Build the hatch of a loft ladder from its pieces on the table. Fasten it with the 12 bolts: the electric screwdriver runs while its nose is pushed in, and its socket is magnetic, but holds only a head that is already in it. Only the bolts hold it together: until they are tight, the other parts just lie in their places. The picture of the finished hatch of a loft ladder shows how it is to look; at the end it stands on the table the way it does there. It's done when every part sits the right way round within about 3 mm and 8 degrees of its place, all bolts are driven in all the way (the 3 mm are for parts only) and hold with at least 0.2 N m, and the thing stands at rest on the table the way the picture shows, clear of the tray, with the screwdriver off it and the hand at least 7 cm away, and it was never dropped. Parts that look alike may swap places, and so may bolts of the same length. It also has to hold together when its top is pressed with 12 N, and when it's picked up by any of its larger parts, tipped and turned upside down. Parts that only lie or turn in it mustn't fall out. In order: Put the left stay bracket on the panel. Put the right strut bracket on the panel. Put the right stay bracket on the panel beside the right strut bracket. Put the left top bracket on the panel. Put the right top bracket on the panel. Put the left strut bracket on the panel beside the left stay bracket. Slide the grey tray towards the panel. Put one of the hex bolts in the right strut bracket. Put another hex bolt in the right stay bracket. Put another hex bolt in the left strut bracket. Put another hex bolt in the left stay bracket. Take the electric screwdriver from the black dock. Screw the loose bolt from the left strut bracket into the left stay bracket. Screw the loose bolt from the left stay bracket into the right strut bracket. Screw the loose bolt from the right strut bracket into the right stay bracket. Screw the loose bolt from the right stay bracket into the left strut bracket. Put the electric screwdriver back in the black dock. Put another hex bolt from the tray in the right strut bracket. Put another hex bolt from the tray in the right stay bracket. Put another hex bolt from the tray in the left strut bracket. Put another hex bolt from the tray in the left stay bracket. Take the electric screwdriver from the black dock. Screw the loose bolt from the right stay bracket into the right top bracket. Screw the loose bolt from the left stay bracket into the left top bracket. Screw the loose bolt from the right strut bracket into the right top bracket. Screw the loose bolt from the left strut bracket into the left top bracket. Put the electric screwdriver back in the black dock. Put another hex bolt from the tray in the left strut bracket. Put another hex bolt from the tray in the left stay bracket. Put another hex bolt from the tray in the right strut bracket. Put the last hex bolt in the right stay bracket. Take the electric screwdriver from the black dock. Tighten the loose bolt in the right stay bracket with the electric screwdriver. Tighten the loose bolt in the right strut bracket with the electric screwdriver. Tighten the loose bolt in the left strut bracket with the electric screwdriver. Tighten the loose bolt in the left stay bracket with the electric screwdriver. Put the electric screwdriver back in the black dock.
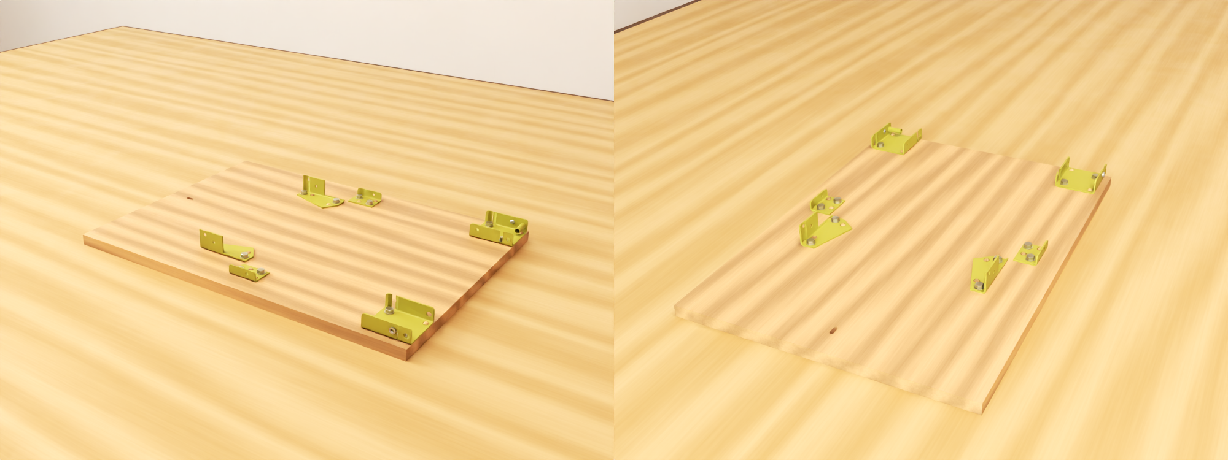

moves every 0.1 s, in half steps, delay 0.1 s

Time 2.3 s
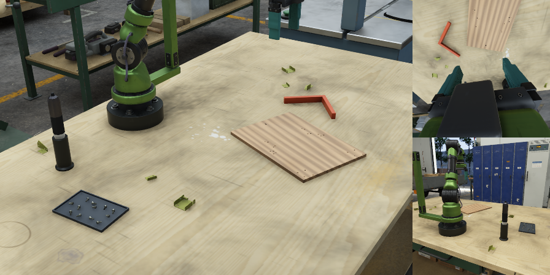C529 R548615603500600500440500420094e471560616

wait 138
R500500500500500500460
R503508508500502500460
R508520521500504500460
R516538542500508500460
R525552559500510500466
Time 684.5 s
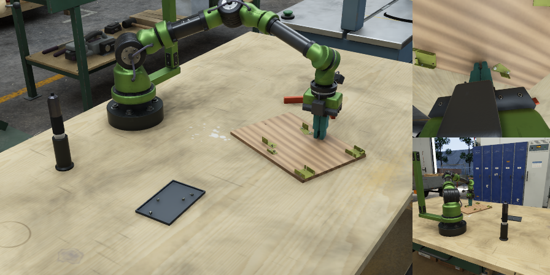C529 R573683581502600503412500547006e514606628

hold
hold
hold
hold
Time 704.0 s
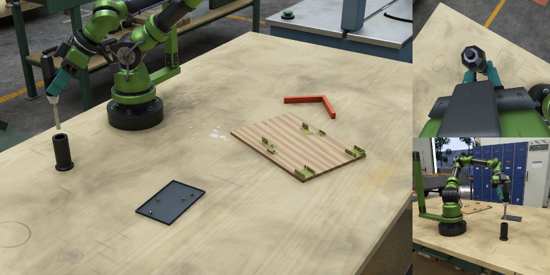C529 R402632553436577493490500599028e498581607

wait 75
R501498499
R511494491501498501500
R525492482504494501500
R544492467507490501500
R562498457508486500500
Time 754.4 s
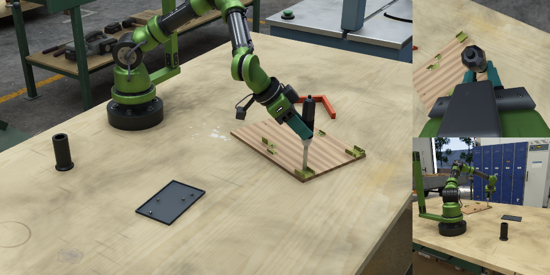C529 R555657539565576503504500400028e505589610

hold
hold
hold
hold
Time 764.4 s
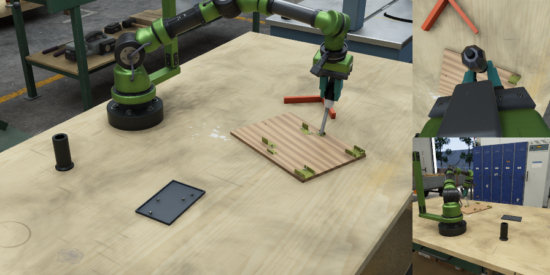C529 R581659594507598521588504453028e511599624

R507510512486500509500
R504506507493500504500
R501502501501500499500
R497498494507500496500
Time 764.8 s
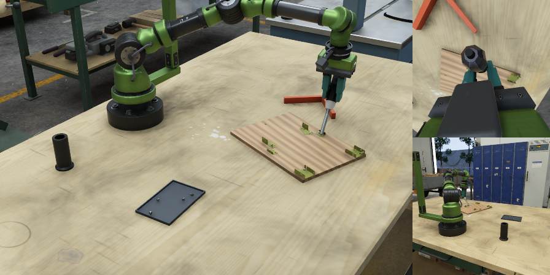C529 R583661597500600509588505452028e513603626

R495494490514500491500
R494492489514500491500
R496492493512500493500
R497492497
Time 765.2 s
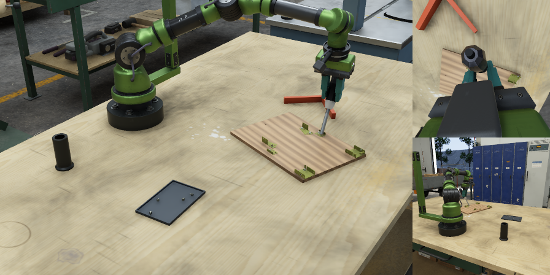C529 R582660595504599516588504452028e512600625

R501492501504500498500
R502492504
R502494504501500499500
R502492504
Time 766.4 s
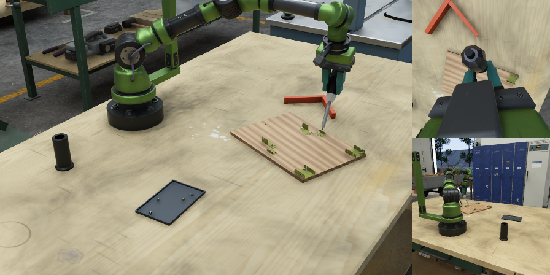C529 R582655597506598520588504453028e511599624

hold
hold
hold
hold
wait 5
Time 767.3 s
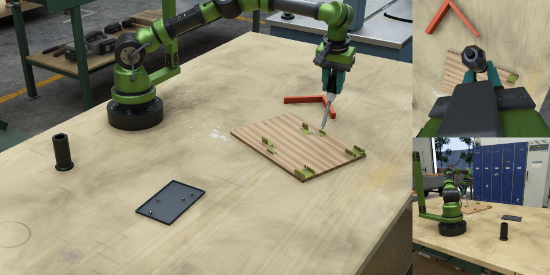C529 R582655597506598520588504453028e511599624

hold
hold
hold
hold
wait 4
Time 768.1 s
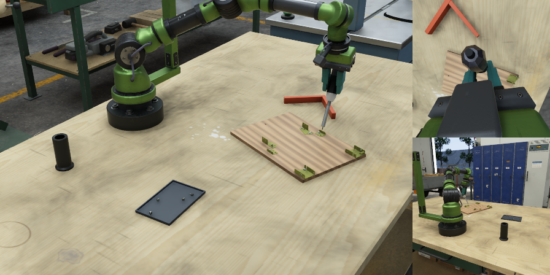C529 R582655597506598520588504453028e511599624

hold
hold
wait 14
R503498497501502499500
R507496487506506497500
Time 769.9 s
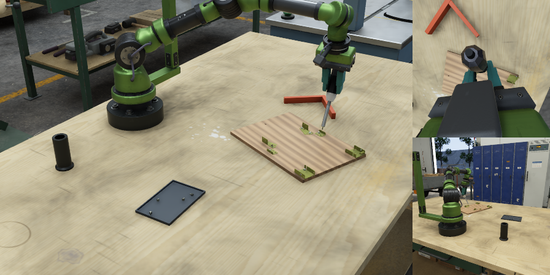C529 R582655597506598520588504453028e511599624

R512492470508512494500
R521490448515520490500
R526490431522528482500
R526490420525534477500
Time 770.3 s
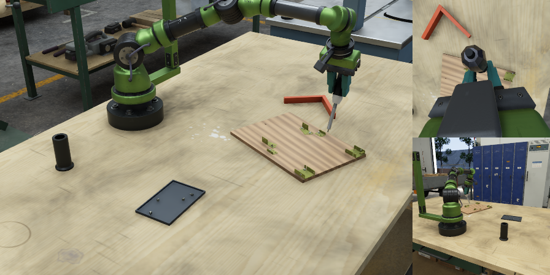C529 R586653588515595527582504443028e512600617

R526492417523536475500
R523494417523538472500
R519498424520536472500
R511502439515528475500e494498483
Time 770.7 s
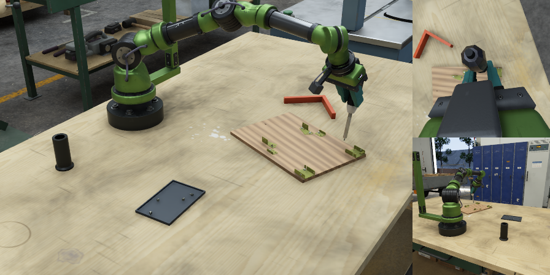C529 R591652571541584536564501423028e510601604

R504506457511520483500
R502504477505512491500
R501500490
hold
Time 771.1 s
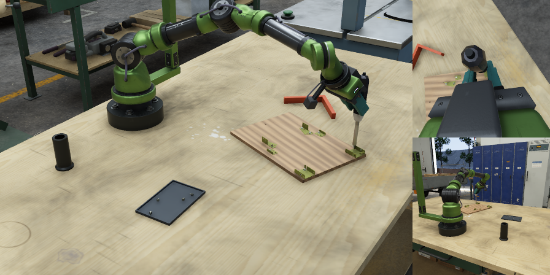C529 R592653563554576535554501416028e510601600

hold
hold
hold
hold
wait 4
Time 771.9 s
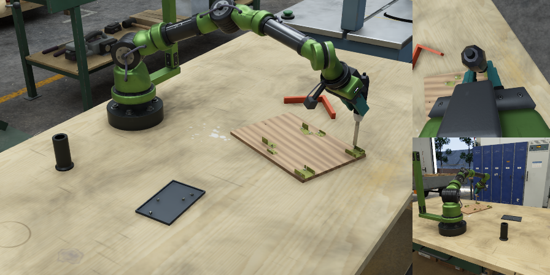C529 R592653563554577535554500416028e510601600

hold
hold
hold
hold
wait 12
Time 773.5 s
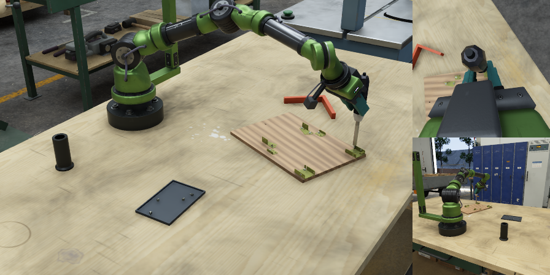C529 R592653563554577535554500416028e510601600

hold
R501502499
R501504499
R500504500
R500504500
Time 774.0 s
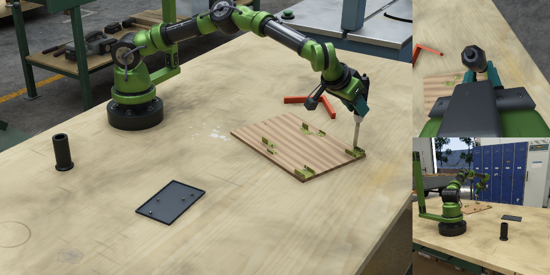C529 R592654563554577535554500416028e510602600

R501504501
R500504500
R500502500
R500502500
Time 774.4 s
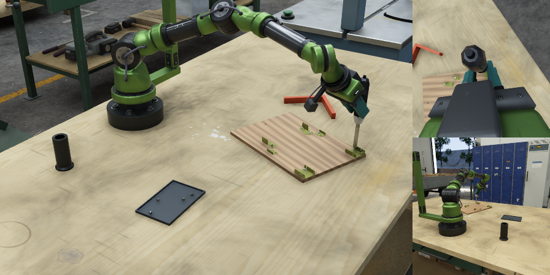C529 R593655563554576535554500416028e510602600

R500504500
hold
R500506500
hold
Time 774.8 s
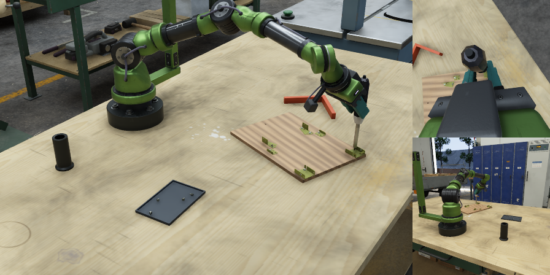C529 R593655563554576535554500416028e510602600

hold
hold
hold
hold
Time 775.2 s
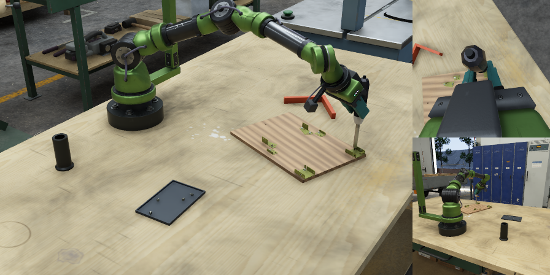C529 R593655563554576535554500416028e510602600

hold
hold
hold
hold
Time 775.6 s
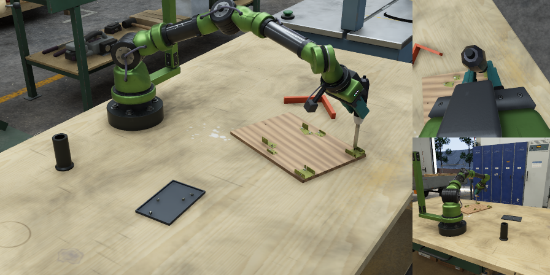C529 R592655563554576535554500416028e510602600

hold
hold
hold
hold
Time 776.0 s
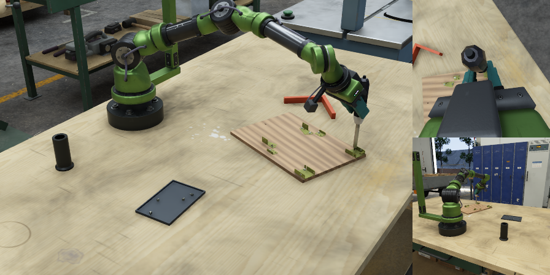C529 R592655563554576535554500416028e510602600

hold
hold
hold
hold
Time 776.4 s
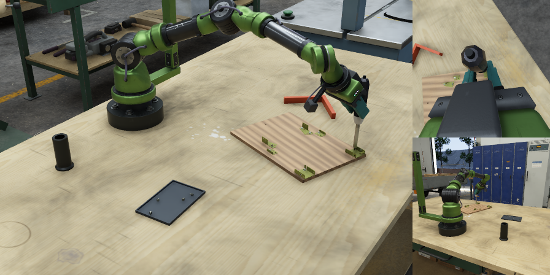C529 R592655563554576535554500416028e510602600

hold
hold
hold
hold
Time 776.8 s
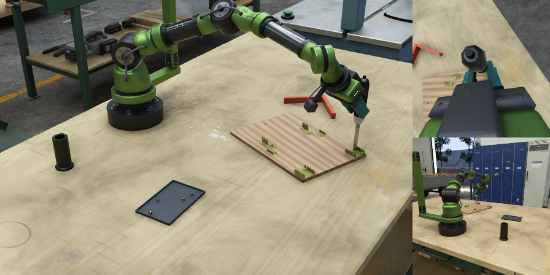C529 R592655563554576535554500416028e510602600

hold
hold
hold
hold
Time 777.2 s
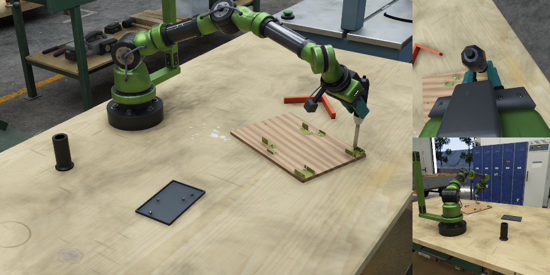C529 R592655563554576535554500416028e510602600

hold
hold
hold
R499502501
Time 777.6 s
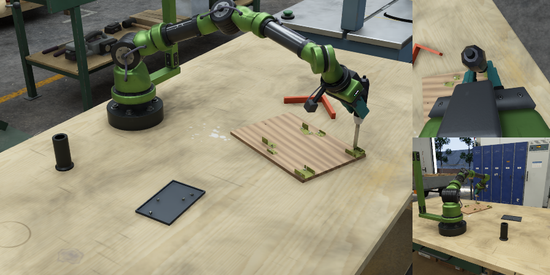C529 R592655563554576535554500416028e510602600

R499498501
R500496500500500500500
hold
R499498499
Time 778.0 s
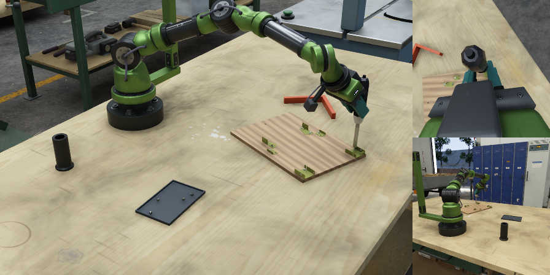C529 R592655563554576535554500416028e510602600

R499498499
hold
R501500499
R500502497
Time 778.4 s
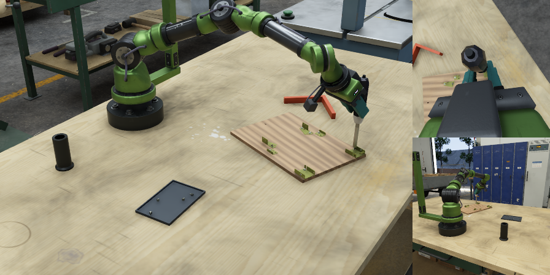C529 R592655563554576535554500416028e510602600

R500504500
R500502500
hold
R500500500
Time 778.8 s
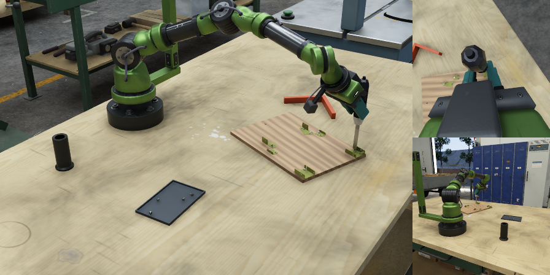C529 R592656562554576535554500416028e510602600

hold
R500500500
hold
hold
hold
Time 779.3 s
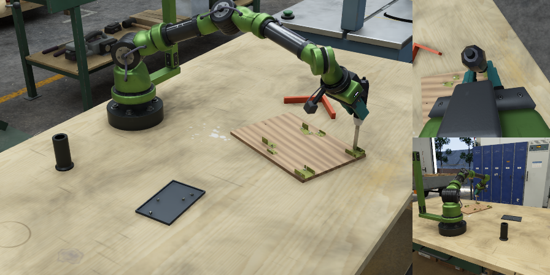C529 R592656562554576535554500416028e510602600

hold
hold
hold
hold
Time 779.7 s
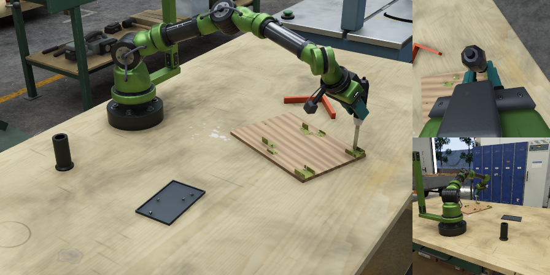C529 R592656562554576535554500416028e510602600

hold
hold
hold
hold
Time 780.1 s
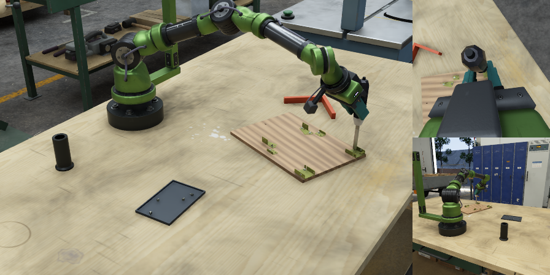C529 R592656562554576535554500416028e510602600

hold
hold
hold
hold
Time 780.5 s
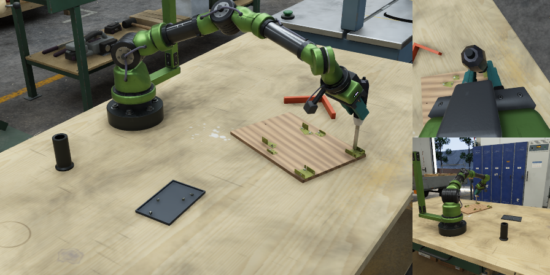C529 R592656562554576535554500416028e510602600

hold
hold
hold
hold
